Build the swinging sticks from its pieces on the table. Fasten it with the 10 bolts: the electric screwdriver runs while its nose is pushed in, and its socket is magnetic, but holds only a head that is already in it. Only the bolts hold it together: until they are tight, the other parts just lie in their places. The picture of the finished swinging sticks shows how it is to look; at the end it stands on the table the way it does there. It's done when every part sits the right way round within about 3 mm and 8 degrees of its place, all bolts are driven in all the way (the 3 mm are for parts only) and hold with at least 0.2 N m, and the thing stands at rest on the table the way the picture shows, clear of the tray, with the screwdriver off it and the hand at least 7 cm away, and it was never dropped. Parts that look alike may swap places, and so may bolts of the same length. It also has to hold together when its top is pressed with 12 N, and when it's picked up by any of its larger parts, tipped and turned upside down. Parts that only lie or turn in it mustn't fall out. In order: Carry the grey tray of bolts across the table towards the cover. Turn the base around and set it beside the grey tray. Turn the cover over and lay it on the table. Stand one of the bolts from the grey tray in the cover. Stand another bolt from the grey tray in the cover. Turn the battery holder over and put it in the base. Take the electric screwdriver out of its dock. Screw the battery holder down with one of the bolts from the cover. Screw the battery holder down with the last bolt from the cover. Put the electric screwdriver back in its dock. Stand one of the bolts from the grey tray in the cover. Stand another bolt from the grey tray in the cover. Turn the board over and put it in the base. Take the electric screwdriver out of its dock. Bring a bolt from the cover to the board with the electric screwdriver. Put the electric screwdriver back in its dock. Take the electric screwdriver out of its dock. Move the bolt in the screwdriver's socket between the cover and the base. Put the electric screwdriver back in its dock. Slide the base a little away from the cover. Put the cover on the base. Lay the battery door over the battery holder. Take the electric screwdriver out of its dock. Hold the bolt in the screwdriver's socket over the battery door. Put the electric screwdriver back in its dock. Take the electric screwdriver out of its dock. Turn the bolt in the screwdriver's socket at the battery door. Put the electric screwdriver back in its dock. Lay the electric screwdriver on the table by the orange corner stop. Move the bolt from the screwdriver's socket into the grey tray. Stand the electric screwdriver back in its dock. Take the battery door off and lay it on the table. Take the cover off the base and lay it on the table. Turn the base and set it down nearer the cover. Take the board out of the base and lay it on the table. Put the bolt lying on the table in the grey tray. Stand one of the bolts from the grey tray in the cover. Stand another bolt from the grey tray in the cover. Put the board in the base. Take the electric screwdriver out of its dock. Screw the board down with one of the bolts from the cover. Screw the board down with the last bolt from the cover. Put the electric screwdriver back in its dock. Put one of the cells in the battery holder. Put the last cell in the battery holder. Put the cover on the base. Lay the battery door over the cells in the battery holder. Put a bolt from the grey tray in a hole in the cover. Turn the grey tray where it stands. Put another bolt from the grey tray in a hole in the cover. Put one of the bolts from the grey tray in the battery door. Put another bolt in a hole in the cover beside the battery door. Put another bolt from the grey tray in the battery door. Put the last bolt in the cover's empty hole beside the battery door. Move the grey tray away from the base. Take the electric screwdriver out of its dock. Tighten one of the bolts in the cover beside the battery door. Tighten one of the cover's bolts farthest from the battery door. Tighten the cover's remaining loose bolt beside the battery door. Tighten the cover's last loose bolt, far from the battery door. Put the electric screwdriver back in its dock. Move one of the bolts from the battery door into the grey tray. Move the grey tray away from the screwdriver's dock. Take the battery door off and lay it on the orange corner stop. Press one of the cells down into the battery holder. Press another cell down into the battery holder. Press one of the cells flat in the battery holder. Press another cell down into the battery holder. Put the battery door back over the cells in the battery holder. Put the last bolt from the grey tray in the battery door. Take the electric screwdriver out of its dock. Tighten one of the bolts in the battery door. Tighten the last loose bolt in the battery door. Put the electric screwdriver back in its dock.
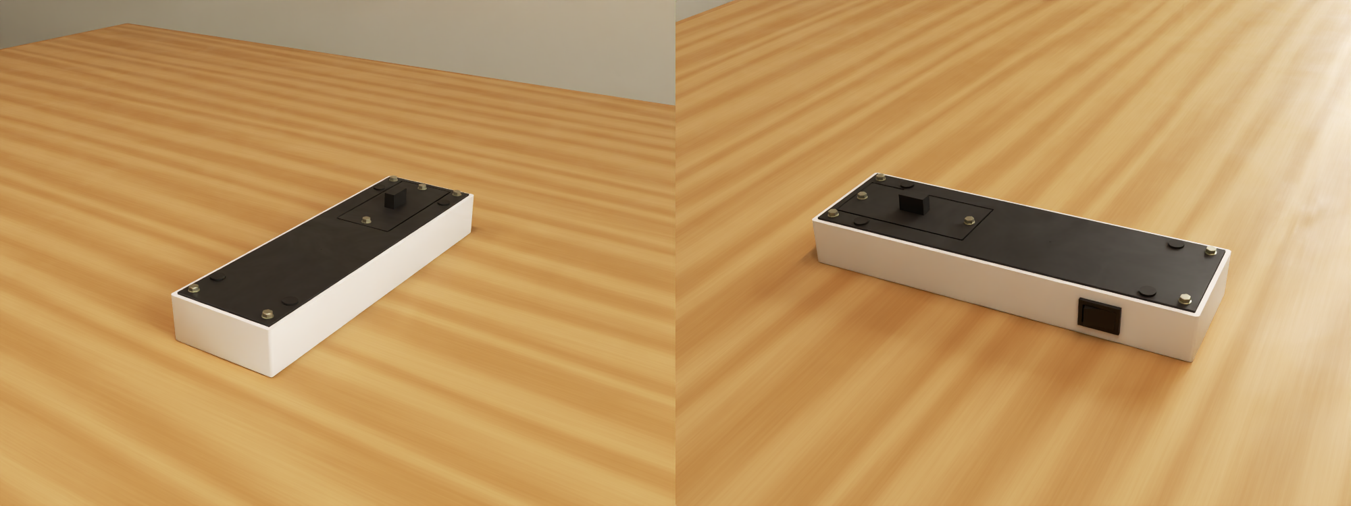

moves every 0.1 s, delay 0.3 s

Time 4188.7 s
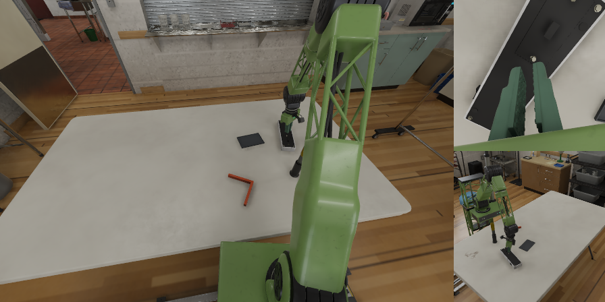C548 R591673446510599494426504433011e571515385 E502548

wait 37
R499497495500497501503
R498490486499491502500
R498481476500484503505
R496474469500479505500
R495470464500476505507
R495469462500475505500
